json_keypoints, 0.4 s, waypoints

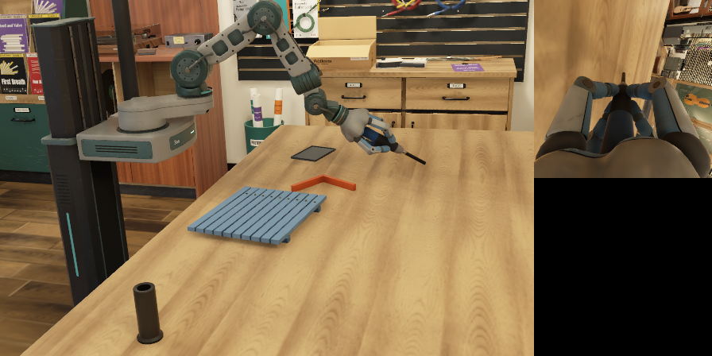R 756 254 846, 79 29 -55, 61 -53 59, 25, tips 0 -22 156, 20 0 155, 0 21 155, -21 0 156. Base. Camera 994 -1666 1400, -30 90 -32, 95 30 -5
{"arm": {"points": [661.5, 220.1, 912.1, 742.3, 266.2, 833.1, 769.3, 242.7, 859.6], "thumb": [0.0, -22.4, 155.5], "index": [19.9, 0.0, 155.2], "middle": [0.0, 21.2, 155.4], "ring": [-21.3, 0.0, 155.5]}, "base": [0.0, 0.0, 0.000]}

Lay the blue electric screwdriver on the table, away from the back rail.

{"arm": {"points": [655.8, 218.0, 892.0, 741.2, 260.1, 817.4, 759.3, 244.3, 835.2], "thumb": [-1.0, -15.7, 152.8], "index": [12.2, 1.0, 152.5], "middle": [-6.0, 8.3, 149.4], "ring": [-8.6, 1.0, 149.6]}, "base": [-0.1, 0.1, 0.000]}
